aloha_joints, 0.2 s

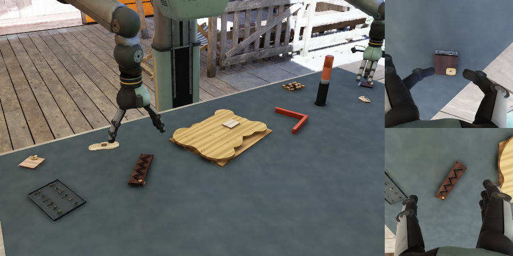R joints 90 67 -103 89 -77 0 22, 505 -469 133, 0 0 -100, 0 100 0, 126, tips 0 -75 145, 23 74 147, 0 74 147, -23 74 147. L joints 80 64 -123 39 -57 29 12, 439 722 42, 1 -2 -100, -45 89 -2, 51, tips 0 36 131, 23 -103 129, 0 -34 133, -23 -103 129. Torso joints 758. Base. Camera 1342 -773 644, -75 44 -50, 51 86 0
[1.396, 1.116, -2.145, 0.685, -0.990, 0.509, 0.209, 0.41, 0.000, 0.036, 0.131, 0.023, -0.103, 0.129, 0.000, -0.034, 0.133, -0.023, -0.103, 0.129, 1.575, 1.165, -1.797, 1.549, -1.344, 0.006, 0.385, 1.00, 0.000, -0.075, 0.145, 0.023, 0.074, 0.147, 0.000, 0.074, 0.147, -0.023, 0.074, 0.147, 0.758, 0.000, 0.000, 0.000]

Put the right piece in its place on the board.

[1.346, 1.084, -2.128, 0.658, -0.954, 0.511, 0.245, 0.41, 0.000, 0.036, 0.131, 0.023, -0.102, 0.128, 0.000, -0.034, 0.133, -0.023, -0.102, 0.128, 1.575, 1.164, -1.797, 1.549, -1.344, 0.006, 0.385, 1.00, 0.000, -0.075, 0.145, 0.023, 0.074, 0.147, 0.000, 0.074, 0.147, -0.023, 0.074, 0.147, 0.758, 0.000, 0.000, 0.000]
